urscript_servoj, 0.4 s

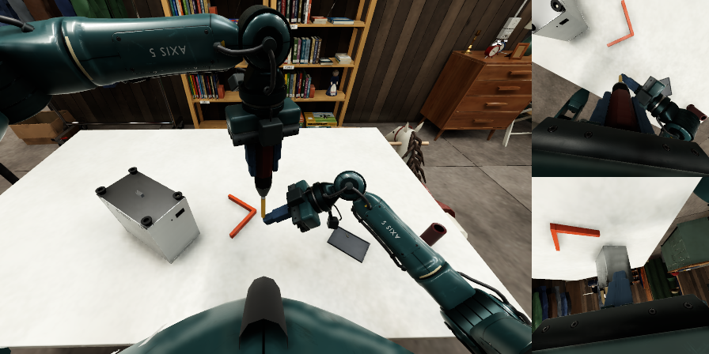R joints 26 26 -33 105 -100 74 -49, 416 -11 183, -1 83 -56, -100 -1 0, 0. L joints 107 15 -91 94 -73 92 98, 416 2 356, 0 1 -100, 32 -95 -1, 34. Torso joints 441. Base. Camera 112 -1 614, 73 -1 -69, -1 -100 0
servoj([0.4532, 0.4521, -0.5832, 1.8365, -1.7532, 1.2859, -0.8580]) # right
rq_move(255) # right
servoj([1.8751, 0.2658, -1.5878, 1.6476, -1.2714, 1.6144, 1.7141]) # left
rq_move(177) # left
set_torso([0.441])
set_base([0.000, 0.000, 0.0000])

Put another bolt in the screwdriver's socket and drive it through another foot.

servoj([0.4529, 0.4523, -0.5832, 1.8354, -1.7525, 1.2851, -0.8593]) # right
rq_move(230) # right
servoj([1.8773, 0.2651, -1.5872, 1.6496, -1.2726, 1.6145, 1.7163]) # left
rq_move(255) # left
set_base([0.000, 0.000, 0.0001])
